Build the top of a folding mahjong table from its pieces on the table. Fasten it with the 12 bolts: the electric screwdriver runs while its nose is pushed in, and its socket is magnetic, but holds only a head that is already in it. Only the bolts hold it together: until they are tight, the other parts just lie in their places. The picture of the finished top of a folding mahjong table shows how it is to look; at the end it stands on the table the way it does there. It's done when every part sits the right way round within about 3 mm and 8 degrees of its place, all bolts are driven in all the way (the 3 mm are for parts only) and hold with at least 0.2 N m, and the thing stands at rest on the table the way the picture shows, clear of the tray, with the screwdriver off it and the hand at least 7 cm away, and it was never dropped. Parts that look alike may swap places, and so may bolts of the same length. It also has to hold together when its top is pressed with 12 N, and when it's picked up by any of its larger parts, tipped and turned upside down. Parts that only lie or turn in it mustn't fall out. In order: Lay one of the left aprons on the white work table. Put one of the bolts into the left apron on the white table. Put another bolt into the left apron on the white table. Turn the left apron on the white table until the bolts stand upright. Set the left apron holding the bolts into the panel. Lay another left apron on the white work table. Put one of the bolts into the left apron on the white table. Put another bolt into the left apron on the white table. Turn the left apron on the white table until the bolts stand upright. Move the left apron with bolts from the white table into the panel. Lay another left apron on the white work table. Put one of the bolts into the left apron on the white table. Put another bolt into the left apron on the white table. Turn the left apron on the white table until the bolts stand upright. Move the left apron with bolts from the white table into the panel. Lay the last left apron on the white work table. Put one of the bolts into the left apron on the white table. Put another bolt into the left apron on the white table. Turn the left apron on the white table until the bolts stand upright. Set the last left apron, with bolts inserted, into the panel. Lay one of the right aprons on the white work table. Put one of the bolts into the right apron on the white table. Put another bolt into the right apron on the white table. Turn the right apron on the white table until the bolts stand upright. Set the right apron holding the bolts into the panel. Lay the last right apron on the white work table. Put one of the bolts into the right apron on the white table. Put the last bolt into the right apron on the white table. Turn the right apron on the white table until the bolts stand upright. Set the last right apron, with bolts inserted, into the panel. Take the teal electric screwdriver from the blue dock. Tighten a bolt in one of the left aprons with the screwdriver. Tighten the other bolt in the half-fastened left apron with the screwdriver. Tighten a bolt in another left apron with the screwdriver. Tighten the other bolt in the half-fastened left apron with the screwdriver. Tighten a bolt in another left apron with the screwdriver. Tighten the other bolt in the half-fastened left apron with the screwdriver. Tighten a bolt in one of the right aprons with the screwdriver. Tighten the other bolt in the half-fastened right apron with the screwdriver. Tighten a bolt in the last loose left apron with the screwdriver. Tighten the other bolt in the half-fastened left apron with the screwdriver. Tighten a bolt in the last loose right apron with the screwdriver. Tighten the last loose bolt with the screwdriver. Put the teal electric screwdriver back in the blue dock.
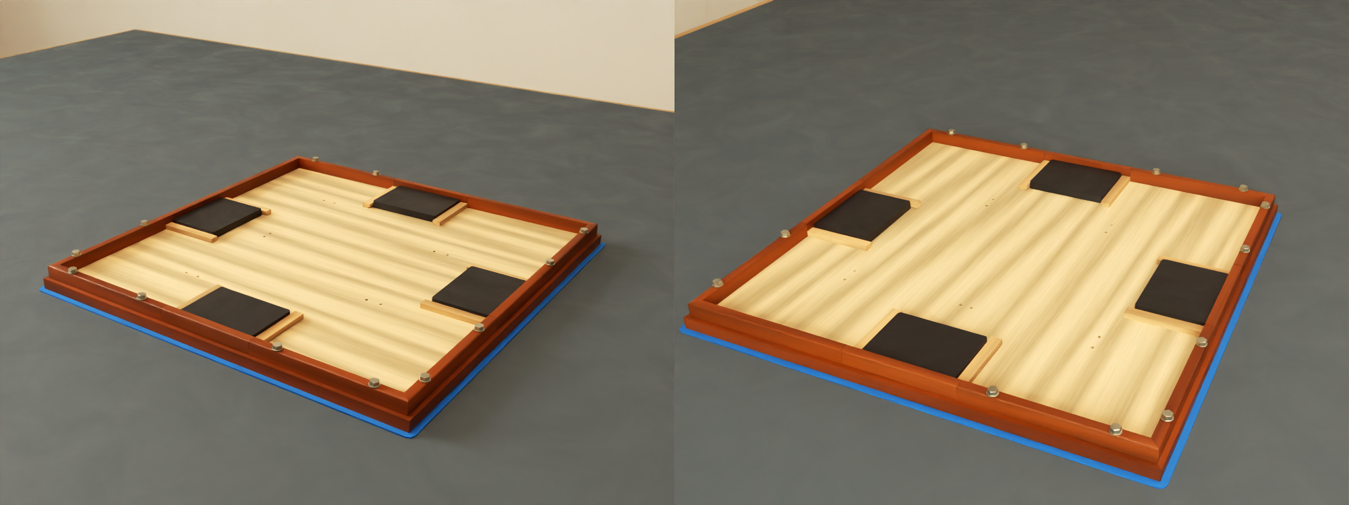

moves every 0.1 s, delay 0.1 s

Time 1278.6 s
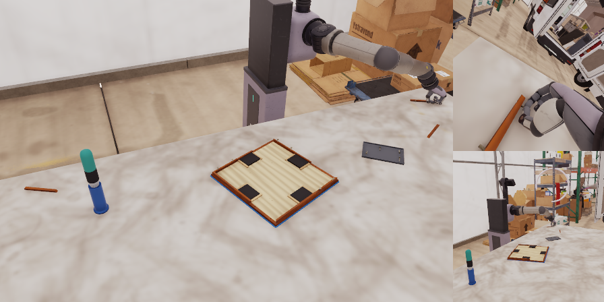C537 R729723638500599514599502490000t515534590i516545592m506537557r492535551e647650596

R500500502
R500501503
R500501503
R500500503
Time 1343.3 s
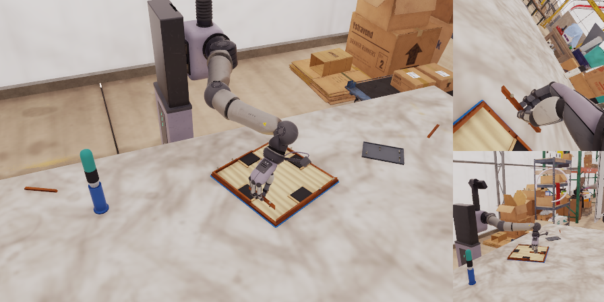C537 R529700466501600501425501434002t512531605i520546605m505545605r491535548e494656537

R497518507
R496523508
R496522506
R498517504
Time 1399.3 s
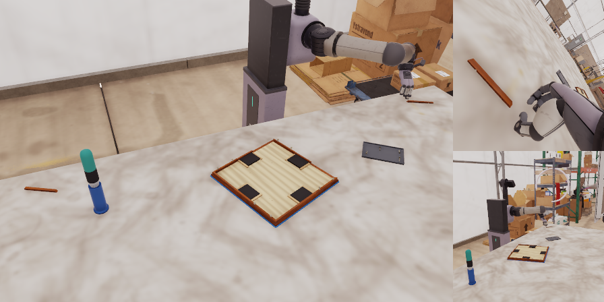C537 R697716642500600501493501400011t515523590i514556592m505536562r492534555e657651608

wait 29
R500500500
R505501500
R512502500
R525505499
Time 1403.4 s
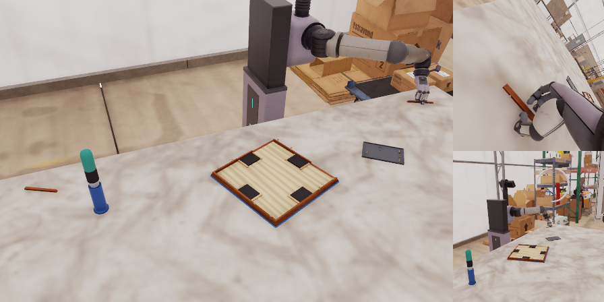C537 R716723641499600501493501400011t515523590i514556592m505536562r492534555e663653619

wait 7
Ri500501500
R499501501t500501500i500499500
hold
Rt500503499i501496499m500500499r500500499
Rt500506498i501494498m500500497r500500497
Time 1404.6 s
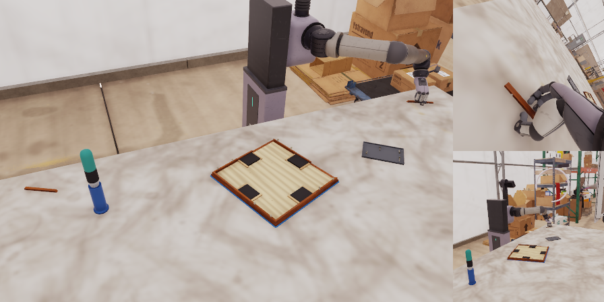C537 R716724641500600501493501400010t515524590i515555591m505536562r492534555e664654619

Rt500506498i501494498
Rt500505499m500500497r500500498
R500500500i500497499m500500497r500500498
R500501500t500503500r500500498
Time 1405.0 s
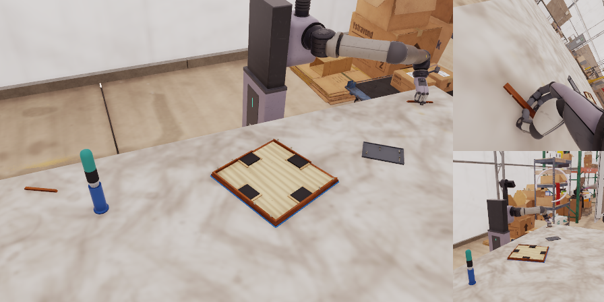C537 R716724641500600501493501400001t515529589i516549589m505536558r492534552e664654619

R499502500i500497499m500500497r500500498
R499503500i500497500r500500498
Rt500501500i500498501m500500498r500500498
Rt500500501i500500501m500501499r500501499
R499502501m500501500
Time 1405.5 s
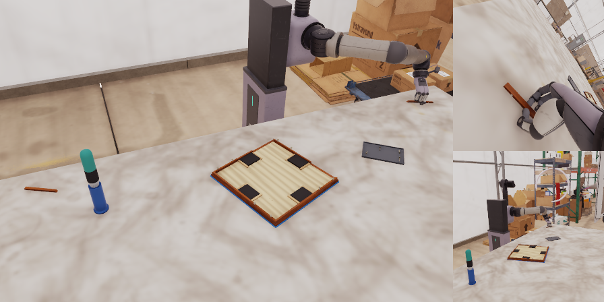C537 R716724641500600501493501400001t515530589i516549590m505537554r492535549e664654619

Rt500503499i500498500
Rt500504498i500496499
Rm500500499r500501499
Rt501505498
Rm500500498
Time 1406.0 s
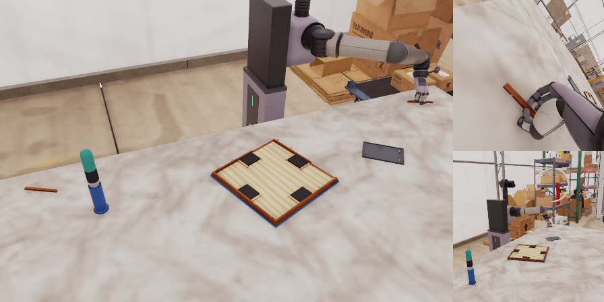C537 R716724641500600501493501400000t515530589i516549589m505537554r492536548e664654619

Rr499500499
hold
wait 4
R499500501
R499497501
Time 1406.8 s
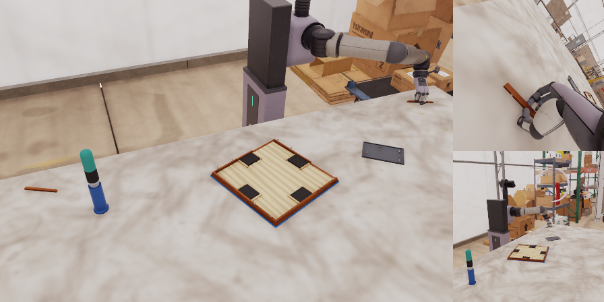C537 R716724641500600501493501400000t515530589i516549589m505537553r491536547e664654619

R499492501
R499488501i501495499
R499486500
R500487500
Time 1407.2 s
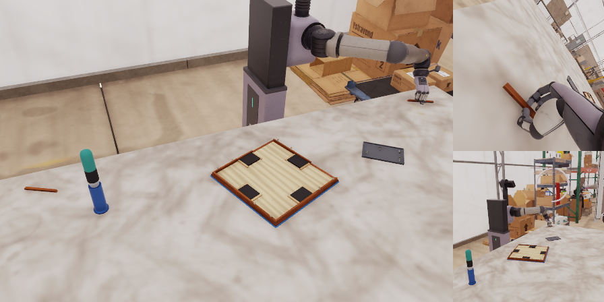C537 R716722641500600501493501400000t515531589i515549591m505537553r491536547e663653619

R500491500t500505498i501494497
hold
R499497501
hold
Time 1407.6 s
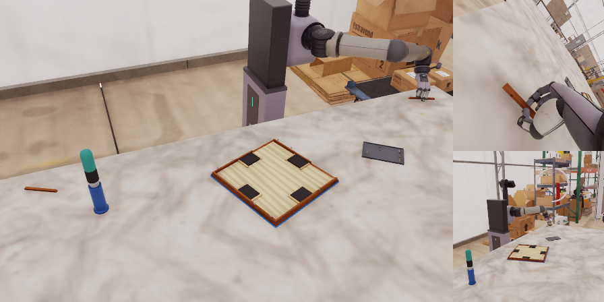C537 R716719641500600501493501400000t515531589i516548591m505537553r491536547e663652618

hold
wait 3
R499498500
R499497500
R499497500499501500500
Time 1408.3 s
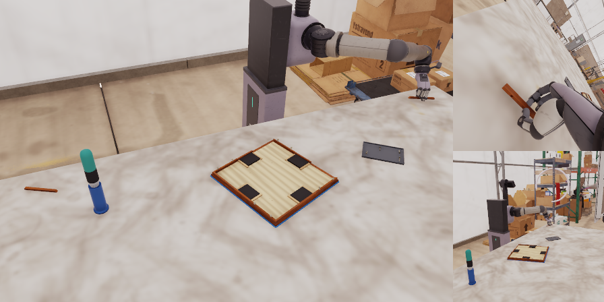C537 R716719641500600501493501400000t514531589i516548591m505537553r491536547e663651618

R499500500499502500500t501505499
R500503500
R500506500
R499507500500501500500
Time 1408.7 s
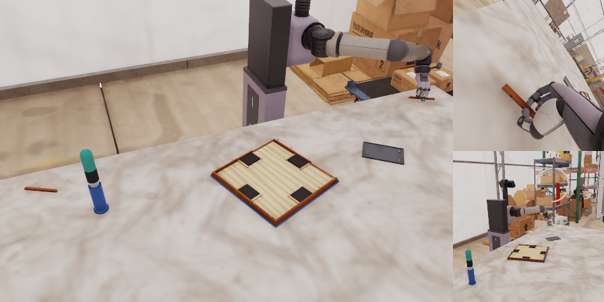C537 R716720641500600501491500400000t515530590i516548591m505537553r491536547e663652619

R499507500
R499506500
hold
R499501501
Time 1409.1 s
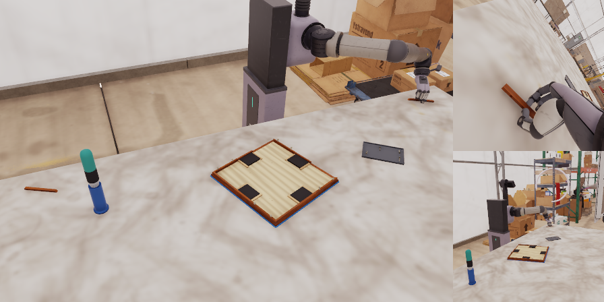C537 R716722641499600500490500400000t515530590i516548591m505537553r491536547e664653619

hold
Rt501504498i501496498
Rt500501500i500499500
Rt500499500i500501500
R499499500t500497500i500502500
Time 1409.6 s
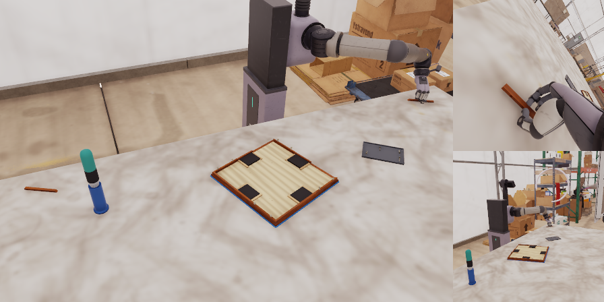C537 R716722641500600501490500400000t515530590i516549591m505537553r491536547e664653619

hold
Ri500501500
Ri500501500m500500502r500499502
Ri499501500m500500505r500499504
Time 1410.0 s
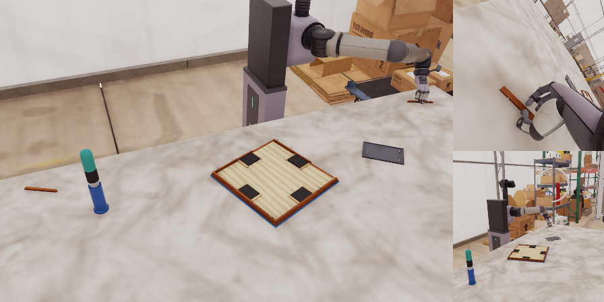C537 R716722641500600501490500400004t515527590i516551591m505537553r491536547e664653619

Rt500496500i499505500m500498506r501499504
Rm500499506r501499505
Rm500500505r500499504
Rr500500503
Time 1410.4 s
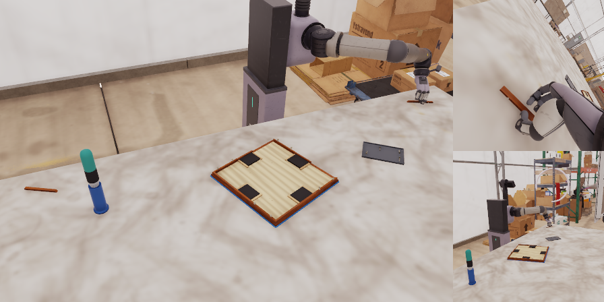C537 R716722641500600501490501400008t515525590i515554591m505536559r492534552e664653619

Rr500500502
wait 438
R499498501
R499494501
R499486501e500489499
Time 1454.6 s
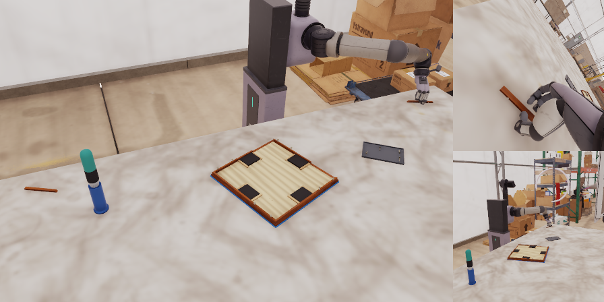C537 R716722641500600501490500400010t515524590i515556591m505537562r492534555e664652619

R499478500e500480499
R499470500e500471500
R499465500e500465500
R499461501e500461500
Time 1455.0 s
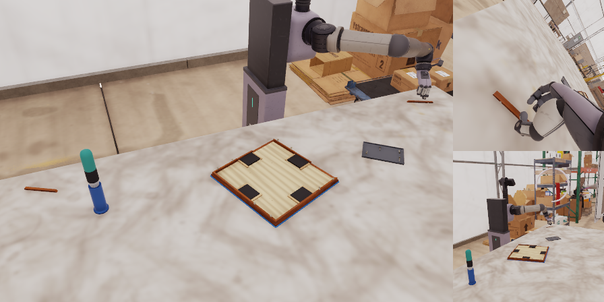C537 R716713641500600501490500400010t515524590i515556591m505537562r492534555e664644619

R500459501e500459500
R499459501e501459500
R499461501e501461499
R499465501e501465499
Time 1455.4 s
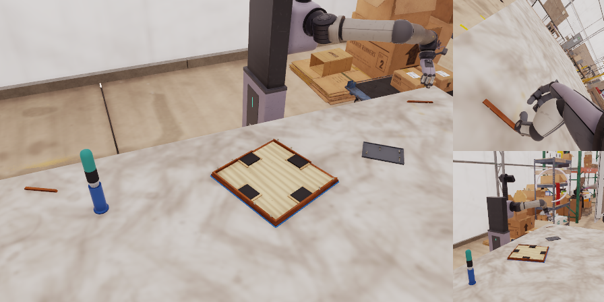C537 R716699641500600501490501400010t515524590i515556591m505537562r492534555e663630619

R499471500e501472498
R499479500
R499488500e502489498
hold
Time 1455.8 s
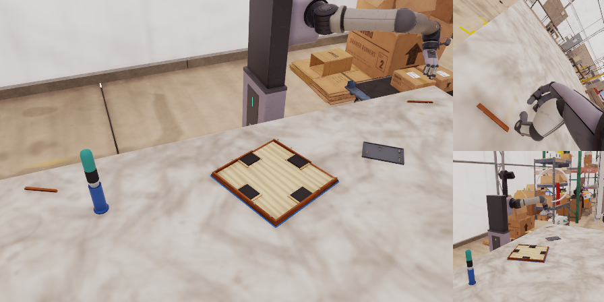C537 R716691641500600501490501400010t515524590i515556591m505537562r492534555e663622619

hold
hold
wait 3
Rt500502500i500498500
R496500496500498500500t500501500
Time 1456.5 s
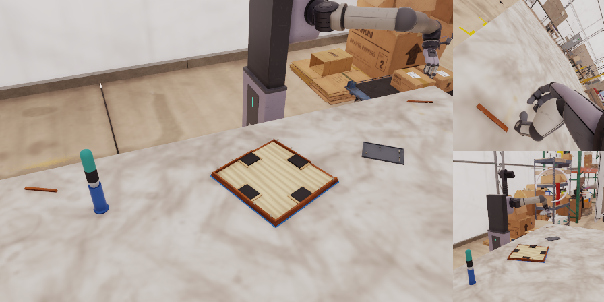C537 R716691641500600501490500400010t515524590i515556591m505537562r492534555e663622619

R493502489500495499500t500504499i500496498m500500499r500500499
R486505476500489498500t500506498i501494497m500500497r500500497
R479507464499483497500i501495498
R473510455499479497500t500504499m500500497r500500498
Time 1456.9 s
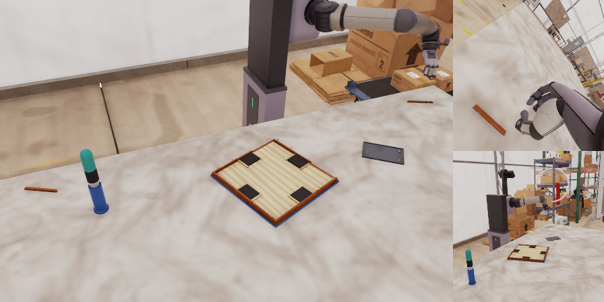C537 R714692635501600500498500400003t515528589i515550589m506537560r492534553e659622610

R470511452499477497500t500503500i500498500m500500497r500500498
R468512451500477497500i500498500r500500498
R468513452500477496500t500496502i499503502m500500505r500500504
R468513451500477496500
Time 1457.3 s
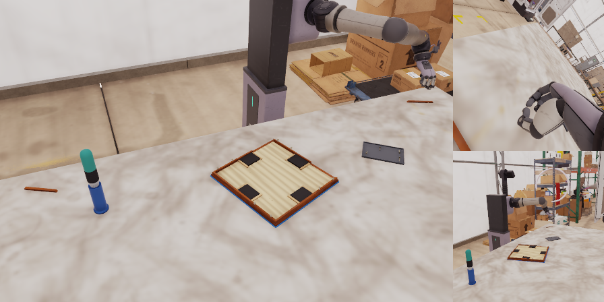C537 R704696618505600501525500403000t515532589i516548589m506537557r492534551e640627591

R469513451500476496500e416539463
R469513450500476496500i500501501r500500501
R469513449500476496500
R468513448500477496500
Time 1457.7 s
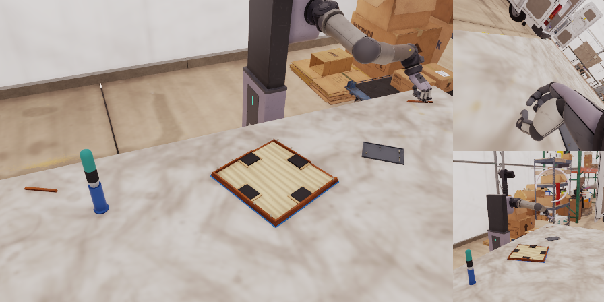C537 R694701601509599505552499415005t515527590i515552591m506536563r492534556e611640580

R468513448501477496500
R467513448501477496500e436497504
R468514448501476496500
R469513448502476496500
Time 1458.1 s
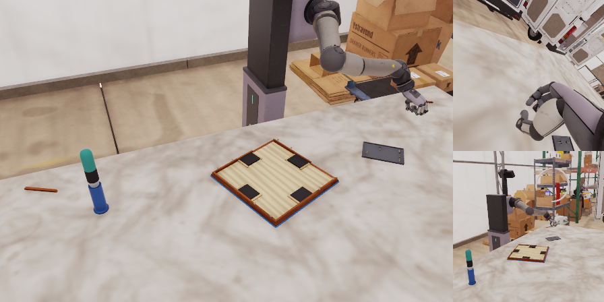C537 R685705585512599509571498430005t515527590i515552592m506537563r492534556e592643580

R470512450502476496500
R477508459502481497500
R484505471501487497500
R491503482501491498500e518471497
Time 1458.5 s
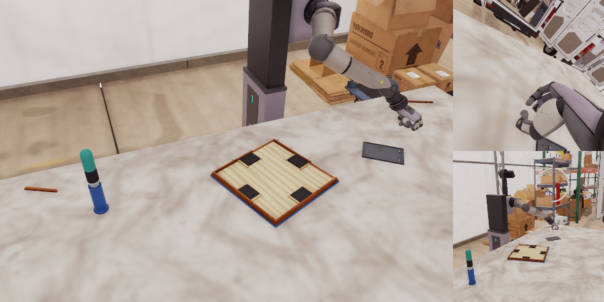C537 R675710568513598515587496452005t515527590i515552592m506537563r492534556e584631580

R493502484500494499500e510487499
R493501484499495499500
R492502485500494499500
R492503488501493499500e479536505
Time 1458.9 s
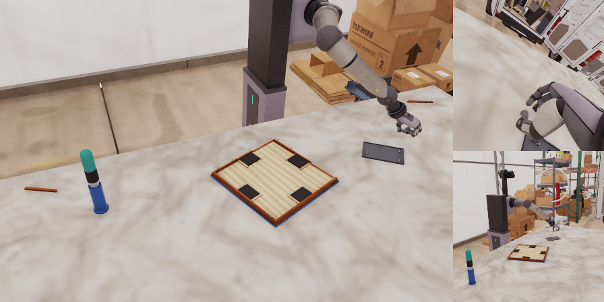C537 R672711561513598517591495460005t515527590i515552592m506537563r492534556e588625579

R488506482501490499500
R483509471502485499500e492548508
R479512464502482498500
R479510464503481498500
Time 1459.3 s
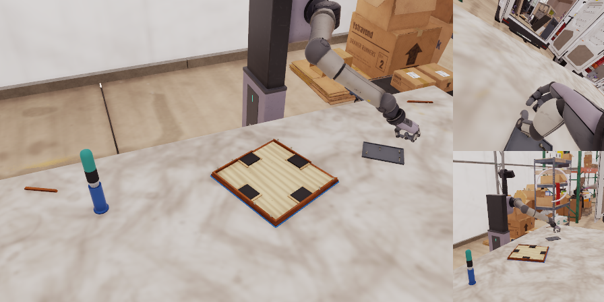C537 R668713552512597520596494472005t515527590i515552592m506537563r492534556e581644582

R483506471502485498500
R488503480501489499500
R493502489500494499500
hold
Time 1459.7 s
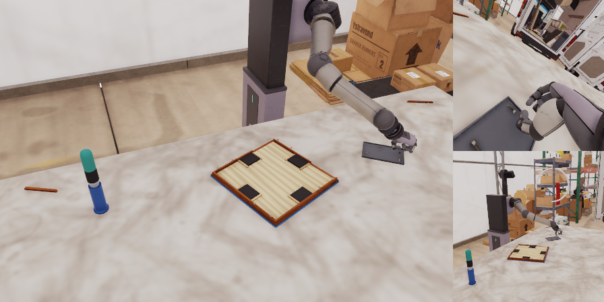C537 R662715542511596525599491489005t515527590i515552592m506537563r492534556e587651583

R499500499
hold
hold
hold
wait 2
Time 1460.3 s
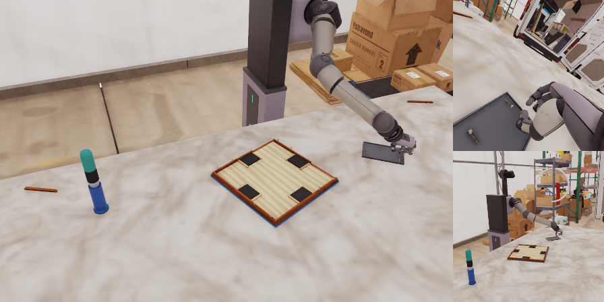C537 R662716541511596525599491490005t515527590i515552592m506537563r492534556e587651583

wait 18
R501500503500499500500
R501504508500498500500
R502508514500497500500
R502514518500496500500
R503516517500496500500
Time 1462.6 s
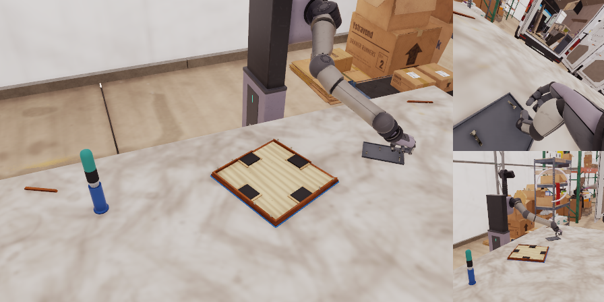C537 R662717543511596525599491492005t515527590i515552592m506537563r492534556e587652583

R502513512
R501508506
R500504503
hold
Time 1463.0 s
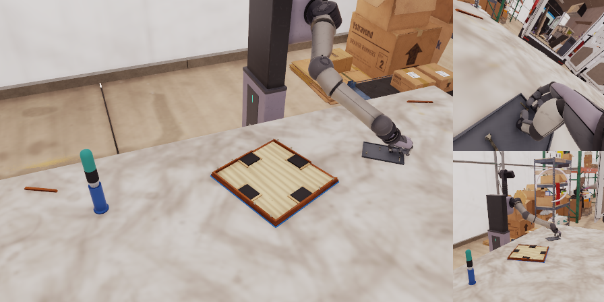C537 R663722547510596525599491496005t515527590i515552592m506537563r492534556e586654584

hold
hold
R501500501
Rt500500501
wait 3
Rt500502500i500498500
Rt500502499i500498499m500500499
Rt500504498i501495498m500500497r500500498
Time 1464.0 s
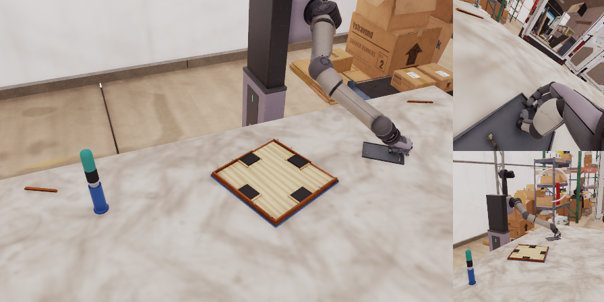C537 R662722547510596525600491496003t515528590i515550592m506537562r492534556e587654584

Rt500505498i501495497
Rt500505498i501495498m500500497r500500497
Rt500504499m500500497
R500500501i500497500r500500498
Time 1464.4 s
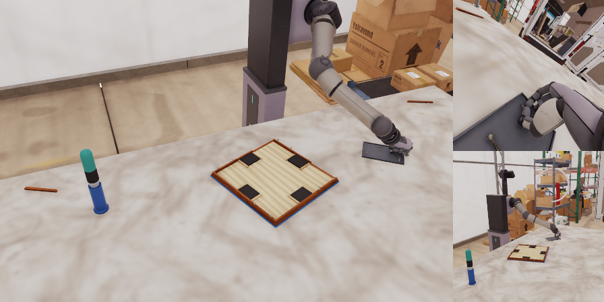C537 R663723547510596525599491496000t515533588i516545589m506537558r492534553e587655584

R500501501t500503499m500500497r500500498
Rt500503499r500500498
R500501501499500501500t500502500m500500497r500500498
Rt500501500i500499500r500500498
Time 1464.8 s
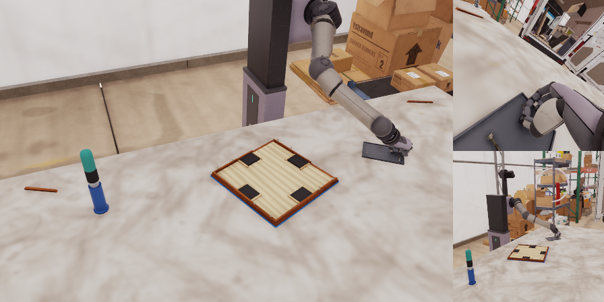C537 R663723547510596525599491496000t515534589i516545590m506537555r492534550e587655584

Rm500501499r500501499
Rm500500501
Rt500503499i500497499
Rt501504498i501496498m499500500r500501499
Rm500501499
Rt501505498m500501498r500501498
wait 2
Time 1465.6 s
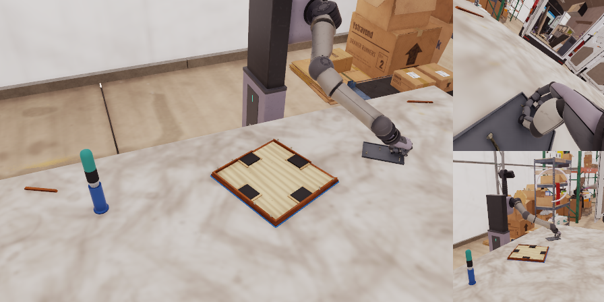C537 R662723547510596525600491496000t515534589i516545590m505538553r492536547e587654584

hold
Re510473490
R501499502
R500498501i500495498
R500495501
